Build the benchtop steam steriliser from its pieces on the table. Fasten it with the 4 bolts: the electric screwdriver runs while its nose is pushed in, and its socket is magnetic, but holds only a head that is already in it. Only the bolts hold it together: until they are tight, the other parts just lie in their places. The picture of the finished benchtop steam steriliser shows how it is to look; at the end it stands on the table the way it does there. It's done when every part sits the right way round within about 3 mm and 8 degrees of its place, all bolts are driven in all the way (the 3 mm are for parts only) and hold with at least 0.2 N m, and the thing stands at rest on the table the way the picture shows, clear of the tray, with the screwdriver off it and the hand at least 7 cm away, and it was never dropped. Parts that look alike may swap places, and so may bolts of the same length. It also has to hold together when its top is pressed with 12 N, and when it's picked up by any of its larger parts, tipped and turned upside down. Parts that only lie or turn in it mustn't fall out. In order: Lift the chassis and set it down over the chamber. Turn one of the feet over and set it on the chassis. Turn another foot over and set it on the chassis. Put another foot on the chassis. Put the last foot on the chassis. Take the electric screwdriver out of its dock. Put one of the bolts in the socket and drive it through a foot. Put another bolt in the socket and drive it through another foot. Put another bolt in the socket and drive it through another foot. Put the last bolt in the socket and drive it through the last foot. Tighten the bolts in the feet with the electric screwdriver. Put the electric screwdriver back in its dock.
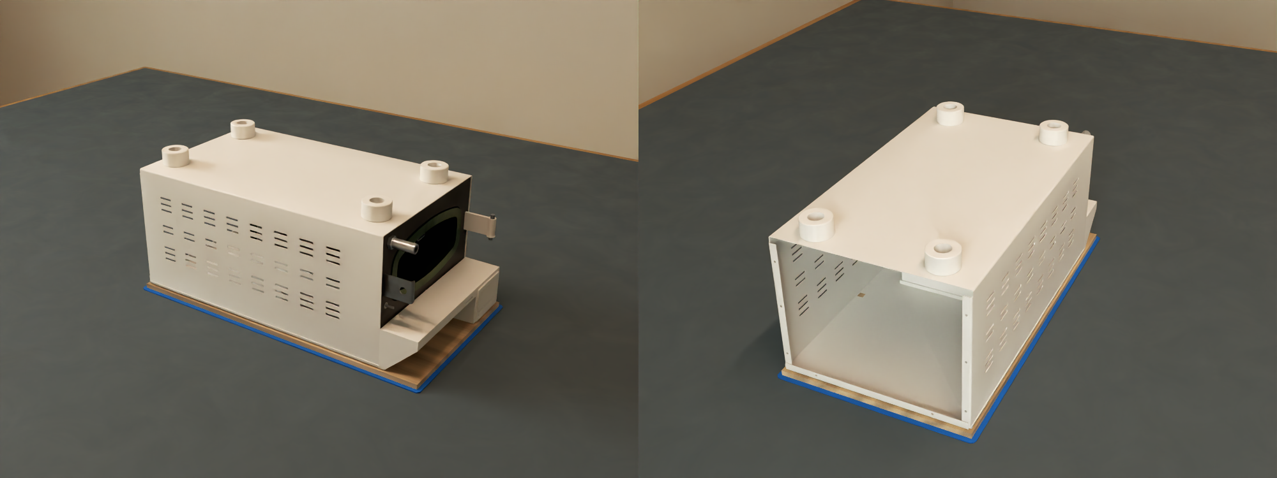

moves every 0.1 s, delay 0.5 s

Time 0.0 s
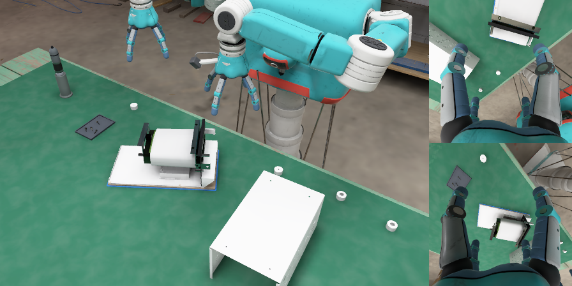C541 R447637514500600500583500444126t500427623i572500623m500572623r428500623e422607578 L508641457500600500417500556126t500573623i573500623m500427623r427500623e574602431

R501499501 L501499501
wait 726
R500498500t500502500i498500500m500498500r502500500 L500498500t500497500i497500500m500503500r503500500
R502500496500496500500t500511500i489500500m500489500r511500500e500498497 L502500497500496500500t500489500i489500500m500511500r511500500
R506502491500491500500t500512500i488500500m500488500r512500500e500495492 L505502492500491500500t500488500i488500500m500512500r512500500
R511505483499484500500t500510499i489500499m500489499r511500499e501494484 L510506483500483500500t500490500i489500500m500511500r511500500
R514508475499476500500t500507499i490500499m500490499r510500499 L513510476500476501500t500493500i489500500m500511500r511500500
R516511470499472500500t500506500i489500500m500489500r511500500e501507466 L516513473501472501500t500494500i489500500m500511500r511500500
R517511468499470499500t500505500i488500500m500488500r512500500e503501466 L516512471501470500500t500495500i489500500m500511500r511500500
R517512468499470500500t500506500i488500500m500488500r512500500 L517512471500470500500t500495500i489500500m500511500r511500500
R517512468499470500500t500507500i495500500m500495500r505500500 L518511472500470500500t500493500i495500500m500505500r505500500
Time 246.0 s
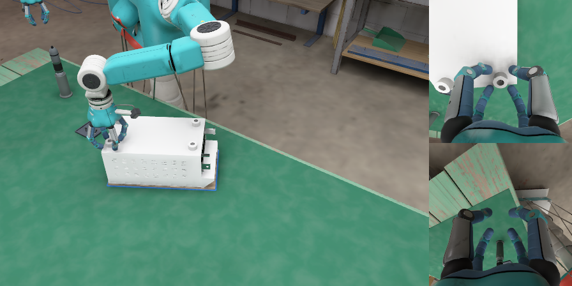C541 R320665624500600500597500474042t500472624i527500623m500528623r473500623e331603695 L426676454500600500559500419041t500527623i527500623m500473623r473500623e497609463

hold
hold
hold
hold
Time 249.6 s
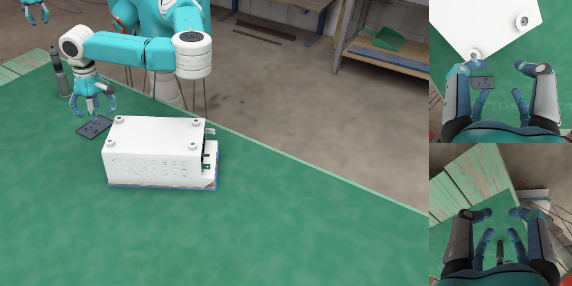C541 R320665624500600500597500474042t500472624i527500623m500528623r473500623e331603696 L411666478500600500509500400066t500540623i539500623m500461623r461500623e481615459

L474492540501525500500
L475492539500525500500
L475492540500526501500e456491514
L475492540500526501500
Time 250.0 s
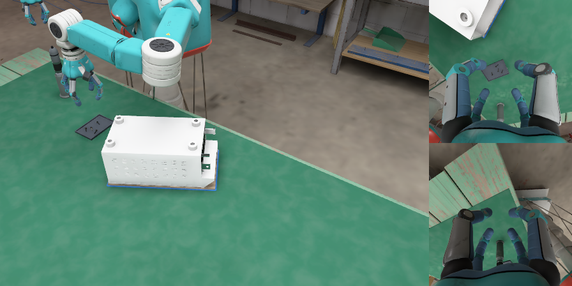C541 R320665624500600500596500474042t500472624i527500623m500528623r473500623e331602695 L399663495500600500471500404066t500540623i539500623m500461623r461500623e461619460

L475492539500525500500e458492521
L474492539500525500500
L474493540501525501500
L474493541501525501500
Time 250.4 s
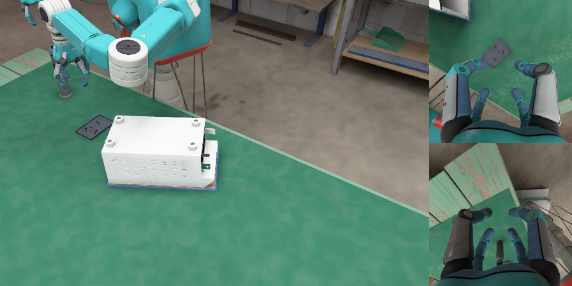C541 R320665624500600500596500474042t500472624i527500623m500528623r473500623e331603695 L388660512500600500436500423066t500540623i539500623m500461623r461500623e441619465

L474492540500525500500
L475493539500525500500
L476493540500525501500
L476494539500525501500
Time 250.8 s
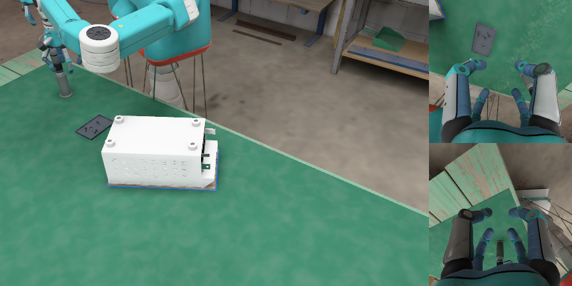C541 R320665624500600500597500474042t500472624i527500623m500528623r473500623e331603695 L376658530500600500412500452066t500540623i540500623m500461623r461500623e423616476

L476495538500524501500
L479496534500521500500
L485496524500516500500
L492497514501510501500
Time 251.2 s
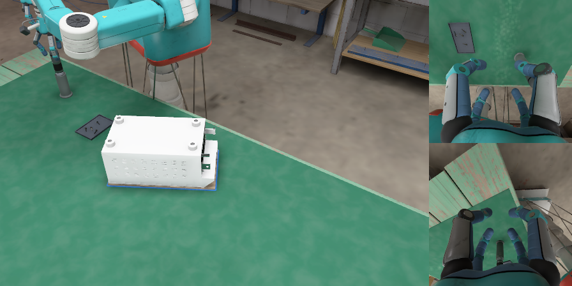C541 R320665624500600500597500474042t500472624i527500623m500528623r473500623e331603695 L365655547500600500401500489066t500540623i539500623m500461623r461500623e408614490

L497498506
hold
hold
hold
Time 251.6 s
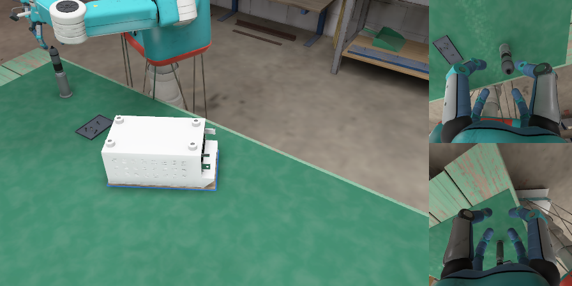C541 R320665624500600500597500474042t500472624i527500623m500528623r473500623e331603695 L356654561501600499402501520066t500540623i540500623m500461623r461500623e400612505

hold
hold
hold
hold
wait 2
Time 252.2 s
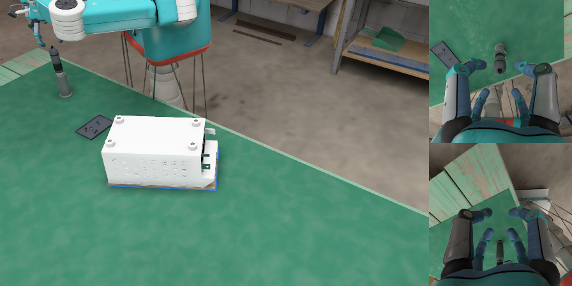C541 R320665624500600500597500474042t500472624i527500623m500528623r473500623e331603695 L355654562500600500403500523066t500540623i540500623m500461623r461500623e399612506

L501500500
L501504500
L500512500
L500521501
L501527501
L502529501
L502529501
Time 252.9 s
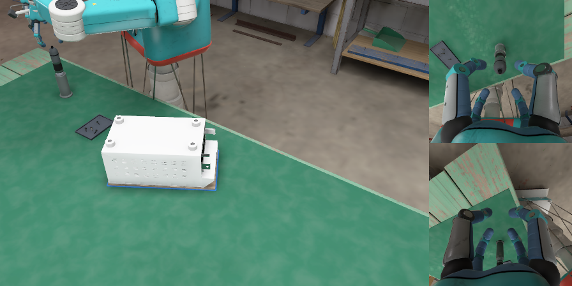C541 R320665624500600500597500474042t500472624i527500623m500528623r473500623e331603695 L355655562500600500403500523066t500540623i540500623m500461623r461500623e399612506

L501527500
L500523500
L500517500
L501512500
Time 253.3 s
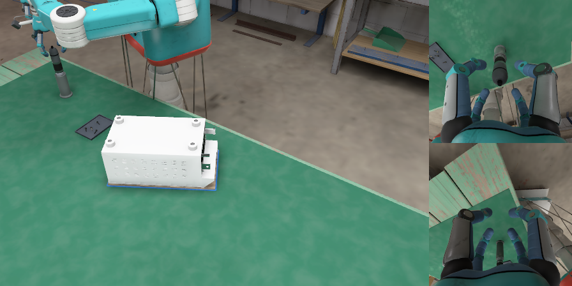C541 R320665624500600500597500474042t500472624i527500623m500528623r473500623e331603695 L355668562500600500403500523066t500540623i540500623m500461623r461500623e399619505

L501506501
L500502501
hold
hold
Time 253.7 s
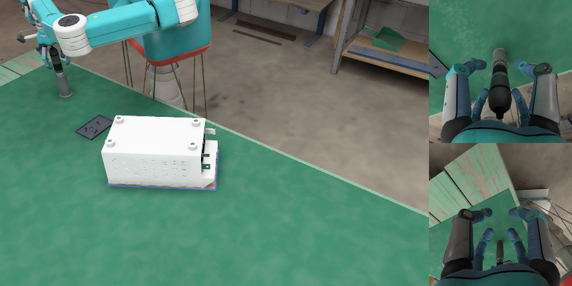C541 R320665624500600500597500474042t500472624i527500623m500528623r473500623e331603695 L355677562500600500403500523066t500540623i540500623m500461623r461500623e400624505

L501498500t500497500i497500500m500503500r503500500
Lt500495500i495500500m500505500r505500500
Lt500495500i495500500r505500500
Lt500495500i495500500m500505500r505500500
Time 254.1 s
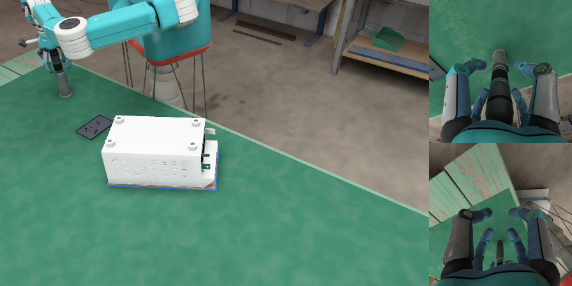C541 R320665624500600500597500474042t500472624i527500623m500528623r473500623e331603695 L355680562500600501403500523066t500540623i540500623m500461623r461500623e400626506

Lt500495500i495500500m500505500r505500500
Lt500495500i495500500m500505500r505500500
Lt500495500i495500500m500505500r505500500
Lt500495500i495500500m500505500r505500500
Lt500495500i495500500m500505500r505500500
